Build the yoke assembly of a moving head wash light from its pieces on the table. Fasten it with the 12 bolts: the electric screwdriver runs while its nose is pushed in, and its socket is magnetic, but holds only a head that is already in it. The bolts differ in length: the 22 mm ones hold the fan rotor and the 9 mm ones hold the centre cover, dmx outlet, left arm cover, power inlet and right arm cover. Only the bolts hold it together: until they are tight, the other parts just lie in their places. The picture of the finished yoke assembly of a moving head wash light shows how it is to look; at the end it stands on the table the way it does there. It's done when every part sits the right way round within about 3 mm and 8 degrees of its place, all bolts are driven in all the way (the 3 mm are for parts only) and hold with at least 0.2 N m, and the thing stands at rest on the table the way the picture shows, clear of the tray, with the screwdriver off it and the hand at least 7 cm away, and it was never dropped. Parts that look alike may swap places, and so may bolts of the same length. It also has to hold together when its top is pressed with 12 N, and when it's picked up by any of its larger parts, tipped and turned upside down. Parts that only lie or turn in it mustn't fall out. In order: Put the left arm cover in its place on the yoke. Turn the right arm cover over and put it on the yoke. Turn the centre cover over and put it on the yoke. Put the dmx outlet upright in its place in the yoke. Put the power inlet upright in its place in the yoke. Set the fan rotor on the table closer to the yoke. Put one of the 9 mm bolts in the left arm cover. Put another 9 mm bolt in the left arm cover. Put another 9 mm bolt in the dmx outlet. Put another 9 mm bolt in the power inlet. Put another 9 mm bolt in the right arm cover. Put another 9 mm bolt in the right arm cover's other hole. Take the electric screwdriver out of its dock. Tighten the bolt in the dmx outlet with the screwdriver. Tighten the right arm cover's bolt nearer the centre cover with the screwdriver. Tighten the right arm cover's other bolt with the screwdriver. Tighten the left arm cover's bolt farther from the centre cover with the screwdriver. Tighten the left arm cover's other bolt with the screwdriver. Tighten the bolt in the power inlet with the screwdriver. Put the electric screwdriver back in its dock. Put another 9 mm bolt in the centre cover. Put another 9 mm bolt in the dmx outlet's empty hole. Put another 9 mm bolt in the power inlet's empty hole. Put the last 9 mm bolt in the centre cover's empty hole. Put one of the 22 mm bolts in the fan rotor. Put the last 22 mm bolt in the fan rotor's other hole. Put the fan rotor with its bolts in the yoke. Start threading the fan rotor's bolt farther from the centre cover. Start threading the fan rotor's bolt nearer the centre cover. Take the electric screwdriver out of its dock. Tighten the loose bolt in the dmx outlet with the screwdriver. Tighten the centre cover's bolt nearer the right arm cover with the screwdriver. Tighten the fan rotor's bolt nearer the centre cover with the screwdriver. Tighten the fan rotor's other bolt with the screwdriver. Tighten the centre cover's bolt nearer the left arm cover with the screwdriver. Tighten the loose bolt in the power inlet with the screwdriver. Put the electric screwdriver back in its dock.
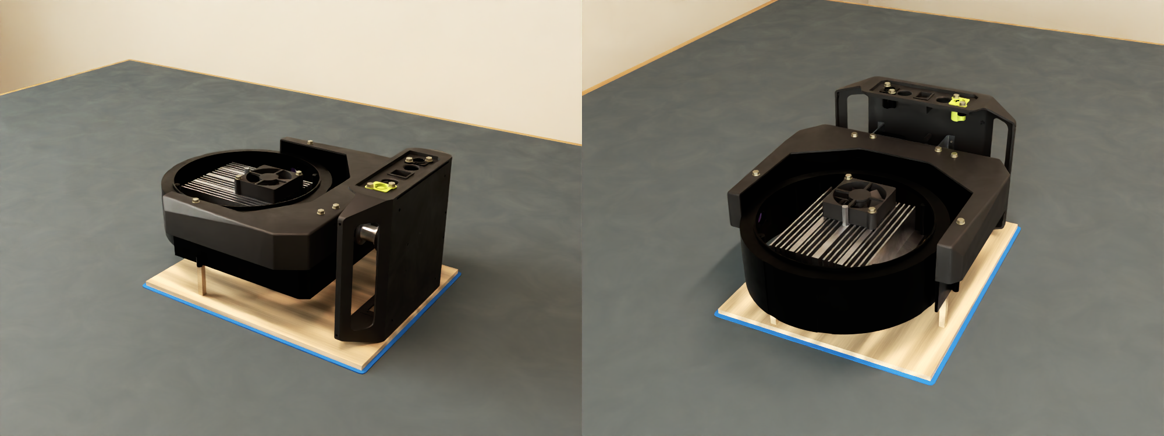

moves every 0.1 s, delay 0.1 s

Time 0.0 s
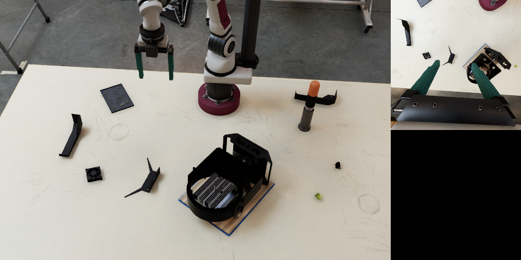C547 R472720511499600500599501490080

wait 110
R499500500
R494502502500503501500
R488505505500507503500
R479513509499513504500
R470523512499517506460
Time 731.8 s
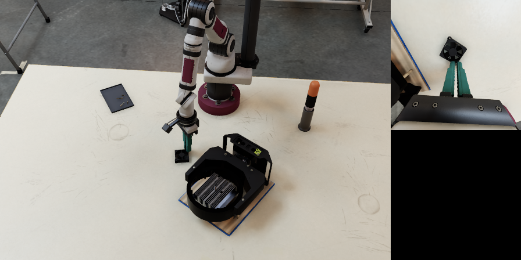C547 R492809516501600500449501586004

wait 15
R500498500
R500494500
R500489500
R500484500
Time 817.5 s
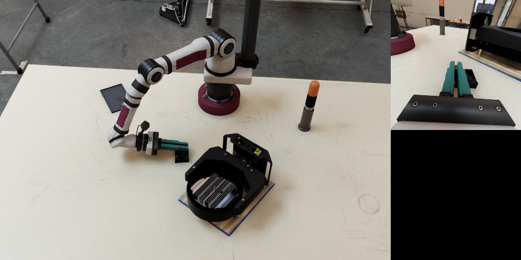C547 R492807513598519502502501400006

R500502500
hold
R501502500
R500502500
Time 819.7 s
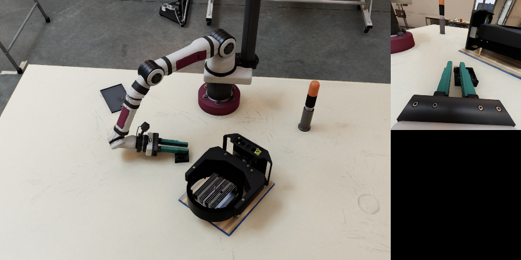C547 R491808513598519502502501400020

hold
hold
R500497500
R500491500
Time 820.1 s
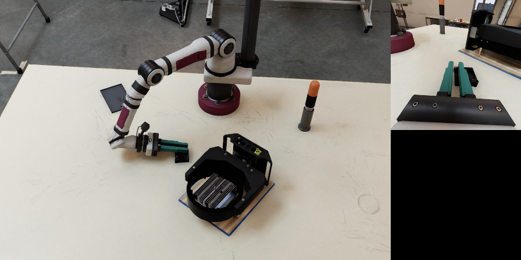C547 R491808513598519502502501400012

R502488501497496502500
R504491502490489507500
R506495503484482511500
R506498503480478513500
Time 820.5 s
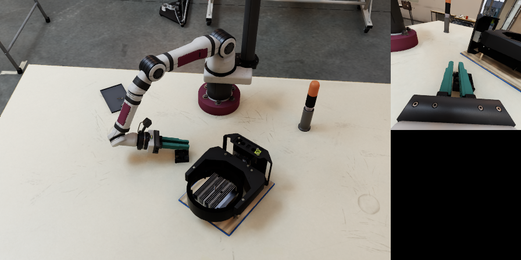C547 R493804514596526510513492401012

R504500503478476513500
R503500503478475512500
R502500502478474511500
R502500501478473510500
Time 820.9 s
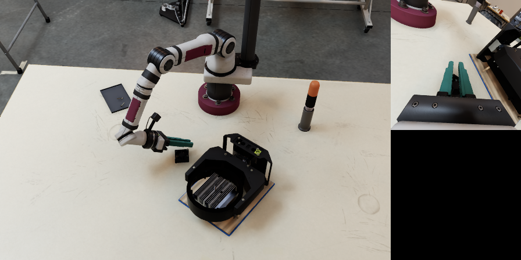C547 R495803515582549530549468419012

R501499501478473509500
R500499501478472509500
R499499500478471508500
R498499499478471507500
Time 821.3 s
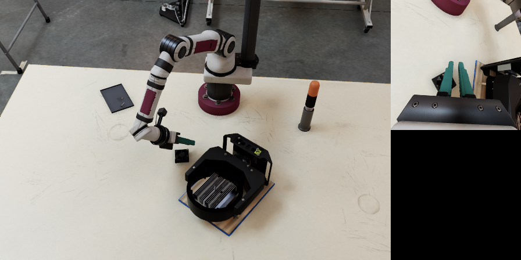C547 R496802516559570539580455459012

R498500498479470507500
R499500498480470507500
R499499498480469507500
R498499497480469506500
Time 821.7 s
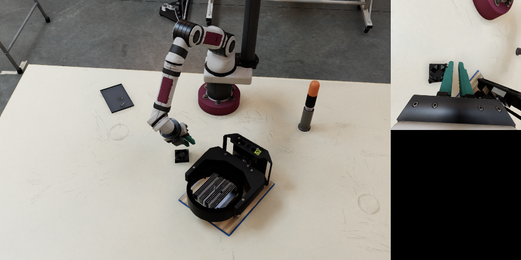C547 R496802516535587535590459512012

R498499497480469506500
R499500497480468507500
R499500497481469508500
R499500496482470508500
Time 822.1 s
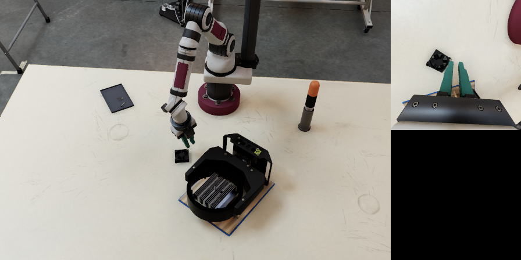C547 R496802516513597518576478562012

R499501496485474508500
R499502496489481506500
R499502497493489503500
hold
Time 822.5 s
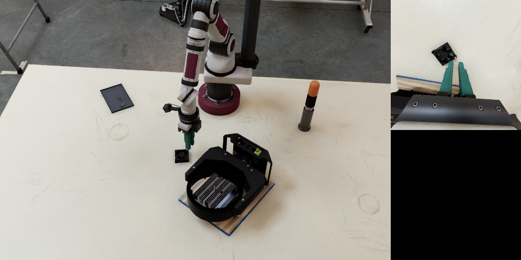C547 R496803515501600501551499586012

R500501500499499501500
hold
hold
hold
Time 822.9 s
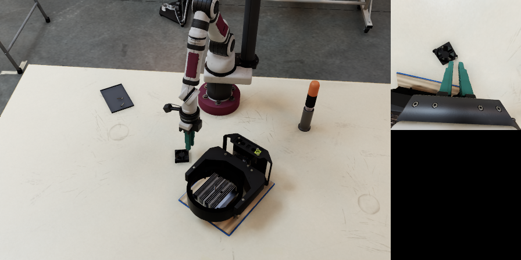C547 R495803515500600499550501587012

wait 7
R499501501
R496505502
R494509503
R495510503
R497509502
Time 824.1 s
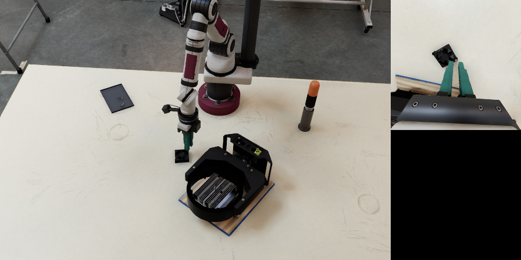C547 R494805515500600499550501587012

R499507501500500500500
R500504500
hold
hold
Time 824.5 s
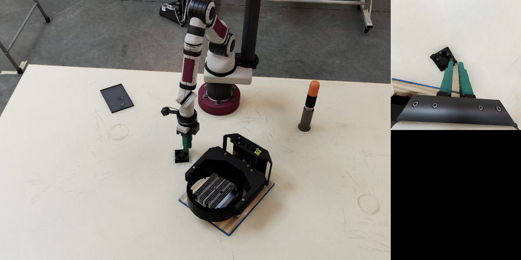C547 R493808516500600499550501587012

R500500500500500500488
hold
hold
hold
hold
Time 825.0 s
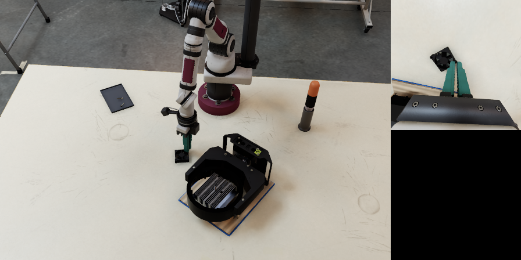C547 R493809516500600499550501587004

hold
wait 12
R500499500
R500495500
R500489499
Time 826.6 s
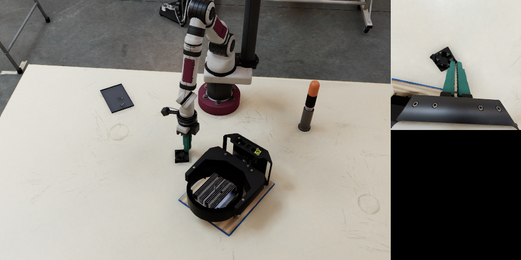C547 R493808516500600499550501587004

R500484499
R501479498500497500500
R507472493500488500500
R514466487499477501500
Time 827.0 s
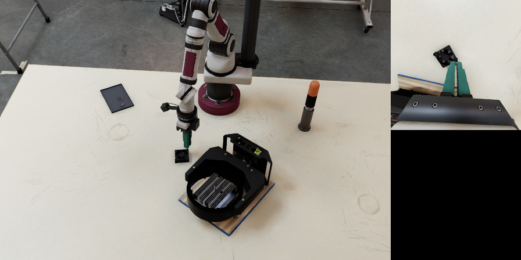C547 R493802515500600499548501588004

R520464480498466502500
R524464474498460502500
R528466471499456501500
R530469471499455501500
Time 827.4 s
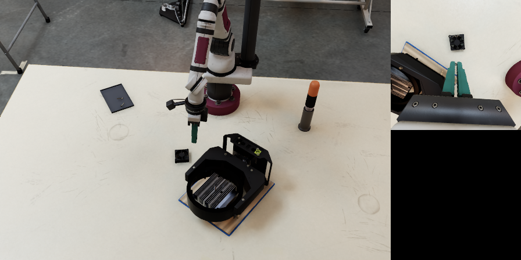C547 R500787508497600496506504600004

R533475472499455500500
R536480472500455500500
R540488473502455500500
R540496476503458499500
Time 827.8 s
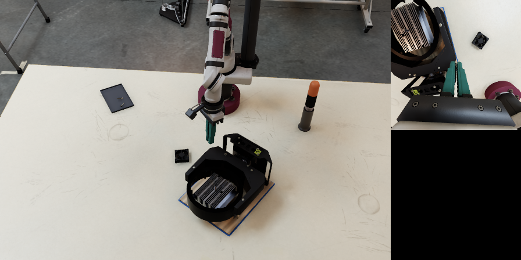C547 R513776496498600495444503583004

R535508483503467498500
R526516489503477498500
R514517495501487499500
R505513498
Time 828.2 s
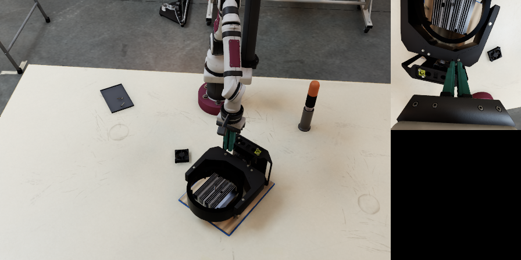C547 R527778488500600500412500547004

R501507500
hold
hold
hold
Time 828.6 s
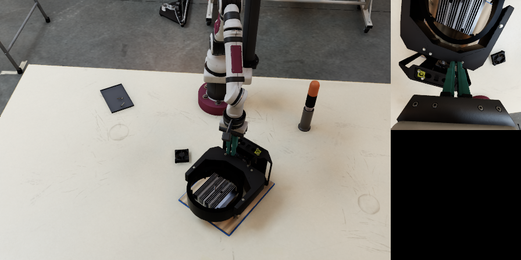C547 R528781488500600500410500543004

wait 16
R500501500
R500503500
R500503500
R500502499
R500502499
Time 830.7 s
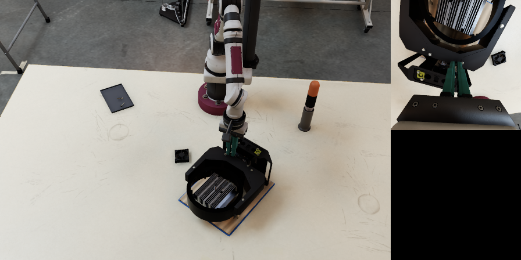C547 R528782488500600500410500543004

R500502500
R500502501
R500502500
R500502500
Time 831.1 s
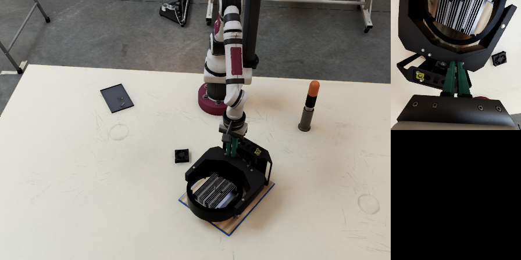C547 R528783487501600500410501543004

hold
hold
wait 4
R500500500500498500500
R500501500500493500500
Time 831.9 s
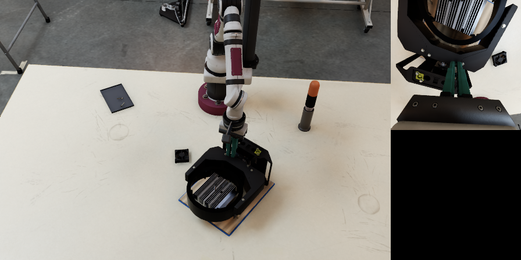C547 R528783487501600500410500543004

R500502500500491500500
hold
R500501500
hold
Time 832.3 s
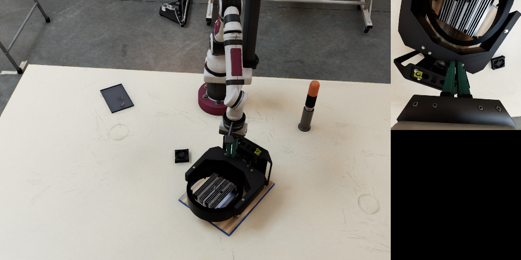C547 R528783487501600500406501535004

R500501499
hold
R501501500
R500501501
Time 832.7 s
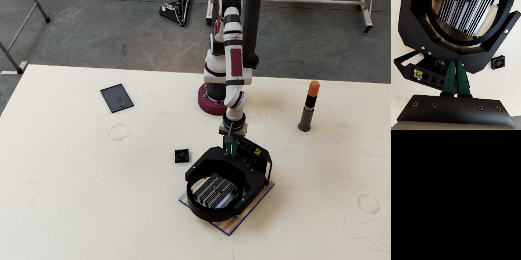C547 R528783487501600500406500535004

hold
R499501501
hold
R499502500
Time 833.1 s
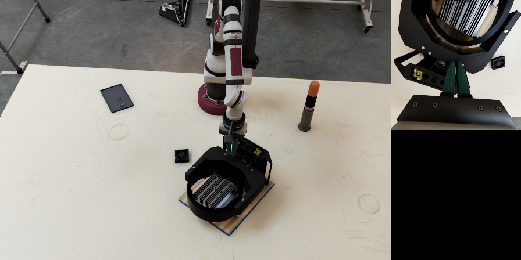C547 R528783487501600500406501535004

R500502500501501500500
R500502500501504500500
R500502500500513500500
R500502500500532500500
